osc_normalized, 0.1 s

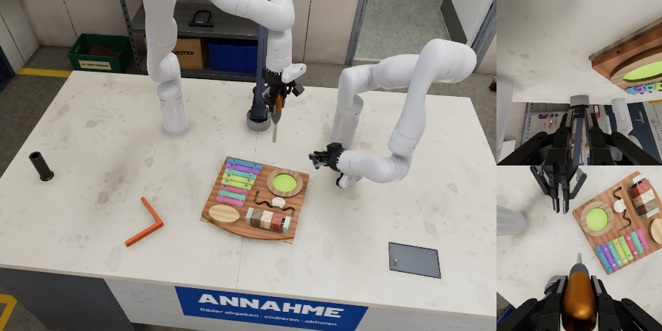R 195 72 271, 1 2 -100, 77 -64 -1, 34. L 251 222 101, -61 -57 -55, 65 -76 6, 17. Camera 1191 87 1103, -65 -7 -75, -11 99 0

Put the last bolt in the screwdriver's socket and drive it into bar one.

[0.033, -0.130, -0.014, 0.000, 0.000, 0.000, 1.00, 0.098, 0.075, -0.008, 0.038, -0.081, -0.061, 0.60]
